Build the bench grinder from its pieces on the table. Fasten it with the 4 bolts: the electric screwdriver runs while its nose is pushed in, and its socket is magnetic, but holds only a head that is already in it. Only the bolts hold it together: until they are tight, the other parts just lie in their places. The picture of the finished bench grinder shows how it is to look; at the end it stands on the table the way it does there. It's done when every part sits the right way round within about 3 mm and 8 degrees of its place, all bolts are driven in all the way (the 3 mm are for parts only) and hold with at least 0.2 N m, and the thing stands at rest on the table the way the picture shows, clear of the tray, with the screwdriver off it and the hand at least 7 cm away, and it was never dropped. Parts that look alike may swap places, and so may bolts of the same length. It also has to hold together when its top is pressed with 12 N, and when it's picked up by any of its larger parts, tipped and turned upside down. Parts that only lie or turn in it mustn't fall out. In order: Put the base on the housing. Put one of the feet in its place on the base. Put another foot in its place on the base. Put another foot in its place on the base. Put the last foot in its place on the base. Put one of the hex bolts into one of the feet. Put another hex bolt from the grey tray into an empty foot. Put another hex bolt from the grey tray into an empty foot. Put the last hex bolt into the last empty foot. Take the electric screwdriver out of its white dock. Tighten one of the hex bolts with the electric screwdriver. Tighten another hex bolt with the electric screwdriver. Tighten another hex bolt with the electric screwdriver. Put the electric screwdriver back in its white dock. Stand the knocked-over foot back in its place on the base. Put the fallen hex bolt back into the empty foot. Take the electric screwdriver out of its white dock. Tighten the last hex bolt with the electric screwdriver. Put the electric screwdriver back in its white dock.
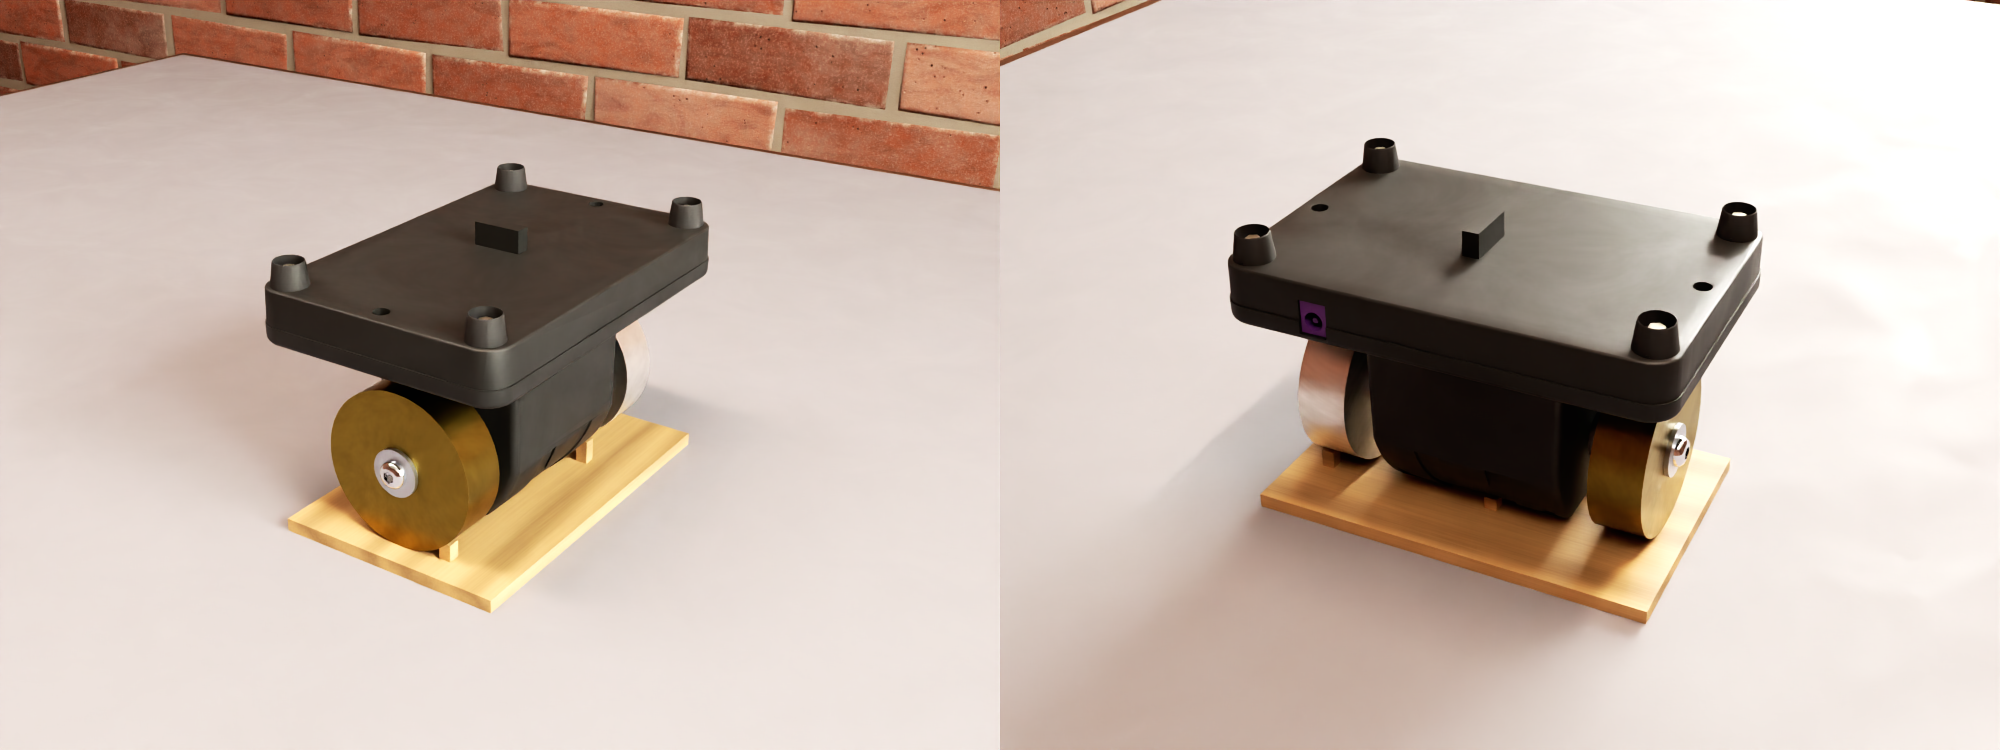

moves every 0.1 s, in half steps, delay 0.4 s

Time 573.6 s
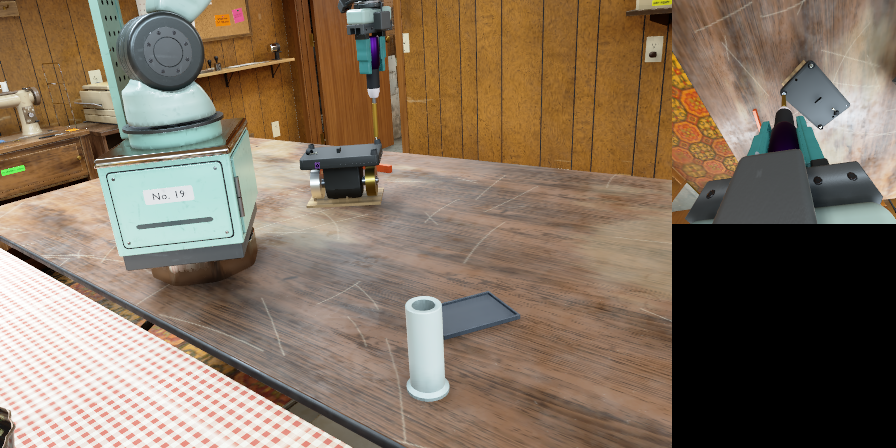C520 R519536572498600502430501428035e479438513

hold
hold
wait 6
R498502499
R498500499
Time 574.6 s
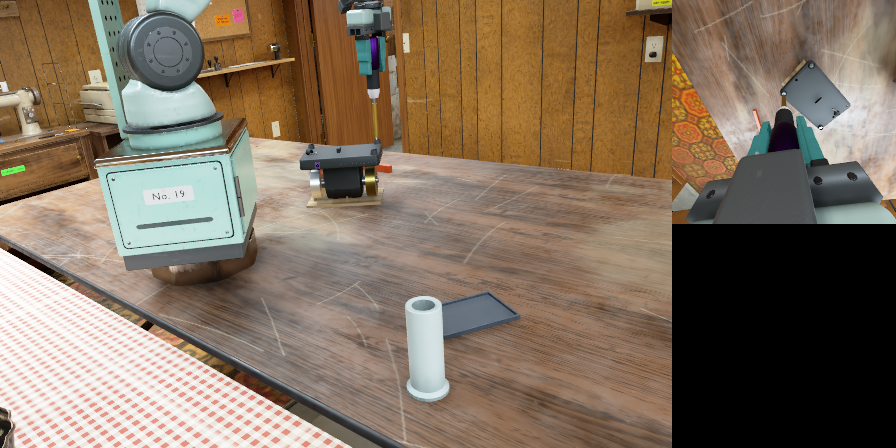C520 R519536572499600503430501428035e479437512

hold
hold
hold
hold
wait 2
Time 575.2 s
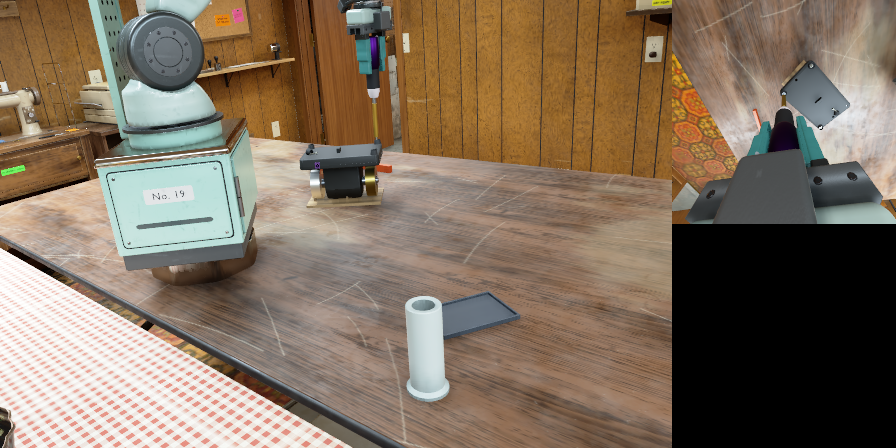C520 R519536572499600503430501428035e478437512

hold
hold
hold
hold
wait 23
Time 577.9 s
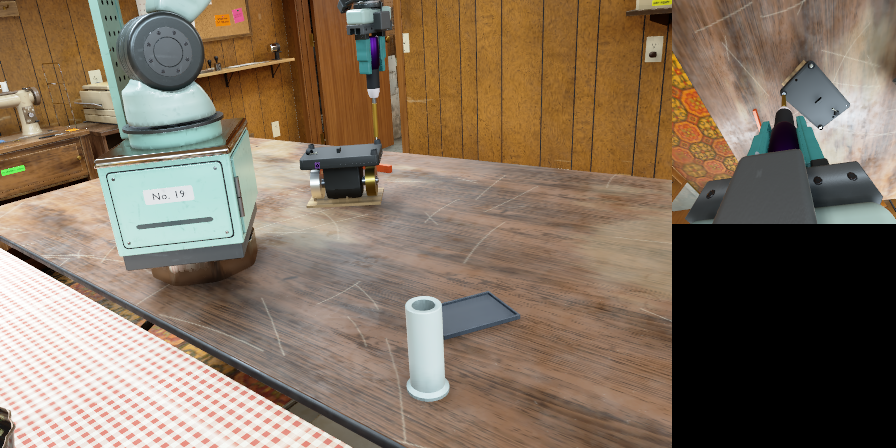C520 R519536572499600503430501428035e478437512

hold
hold
hold
hold
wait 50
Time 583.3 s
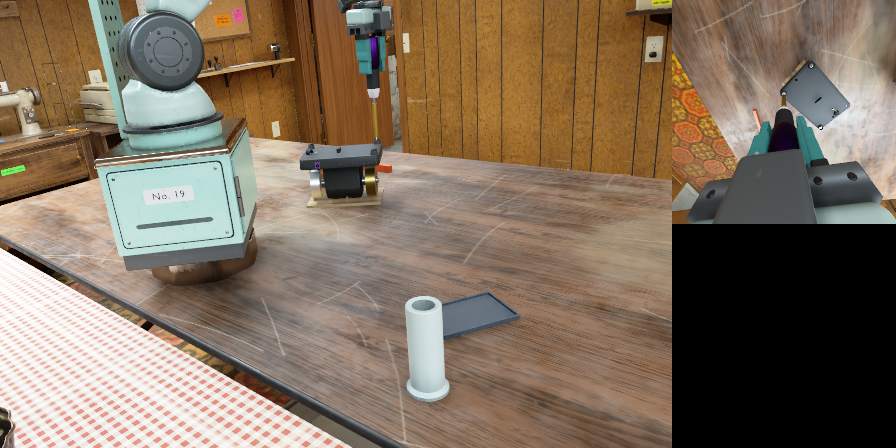C520 R519536572499600503430501428035e478437512

hold
hold
hold
hold
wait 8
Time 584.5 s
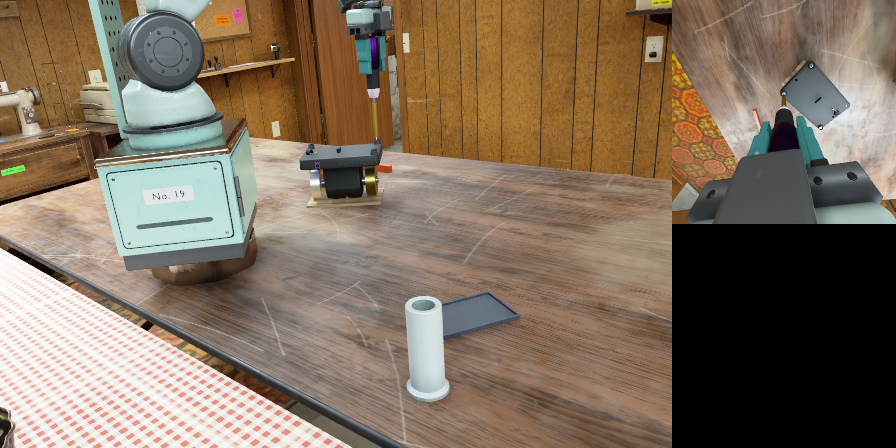C520 R519536572499600503430501428035e478437512

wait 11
R498500499
R498498499
R497490501
R497480501
R497470501498500499500
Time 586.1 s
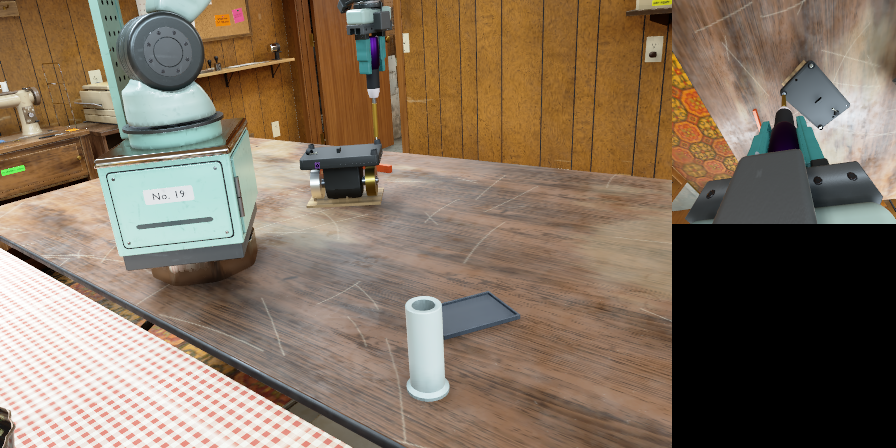C520 R519536572499600503430501428035e478437512

R498462499496500499500
R500464500496500499500
R502474501
R502484501498500499500
